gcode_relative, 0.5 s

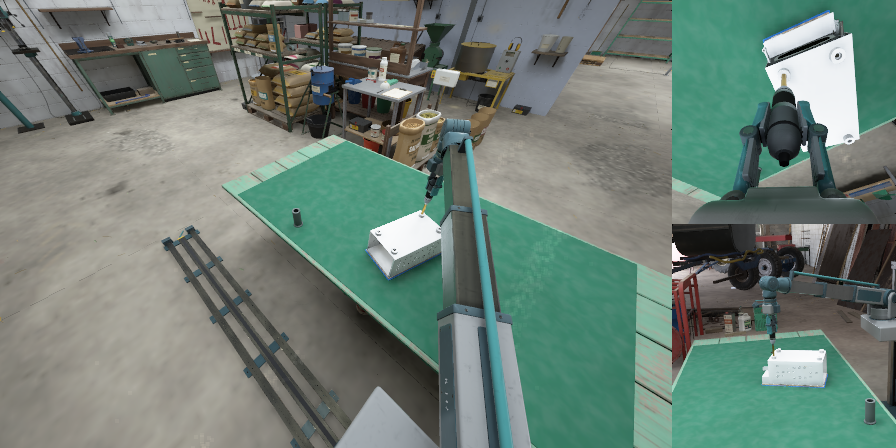R 782 442 279, 0 1 -100, -61 -79 -1, 29. Base. Head 44 46. Camera 12 225 811, 50 48 -72, 69 -72 0

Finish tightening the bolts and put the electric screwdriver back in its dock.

G91 G1 X-0.1 Y0.2 Z-0.6 A0.0 B0.0 C0.0 S0.0
